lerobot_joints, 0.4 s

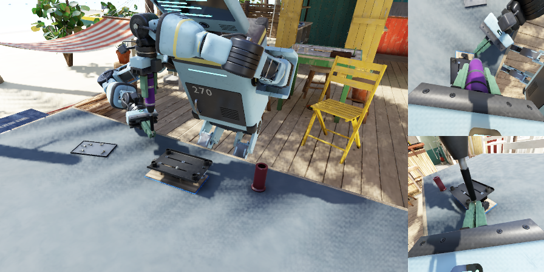R joints 61 62 -55 138 40 -21 -162, 425 -90 106, 48 83 -28, 86 -50 0, 3. L joints 140 -1 -81 84 107 -100 -2, 430 -85 266, 0 -1 -100, -100 0 0, 33. Torso joints 334. Base. Camera 1107 476 566, -78 -40 -47, -47 88 4
{"right_j1.pos": 61.5, "right_j2.pos": 62.0, "right_j3.pos": -55.2, "right_j4.pos": 137.9, "right_j5.pos": 40.0, "right_j6.pos": -21.2, "right_j7.pos": -161.8, "right_grip.pos": 3, "left_j1.pos": 139.8, "left_j2.pos": -1.0, "left_j3.pos": -80.8, "left_j4.pos": 84.1, "left_j5.pos": 107.1, "left_j6.pos": -99.8, "left_j7.pos": -2.0, "left_grip.pos": 30, "t1.pos": 333.5, "forward.pos": 0.0, "left.pos": 0.0, "turn_left.pos": 0.0}

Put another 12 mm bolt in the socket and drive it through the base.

{"right_j1.pos": 61.3, "right_j2.pos": 61.9, "right_j3.pos": -55.3, "right_j4.pos": 137.8, "right_j5.pos": 39.9, "right_j6.pos": -21.1, "right_j7.pos": -161.8, "right_grip.pos": 0, "left_j1.pos": 139.3, "left_j2.pos": -0.7, "left_j3.pos": -81.7, "left_j4.pos": 84.8, "left_j5.pos": 106.9, "left_j6.pos": -98.9, "left_j7.pos": -1.8, "left_grip.pos": 0, "t1.pos": 335.4, "forward.pos": 0.0, "left.pos": -0.2, "turn_left.pos": 0.0}
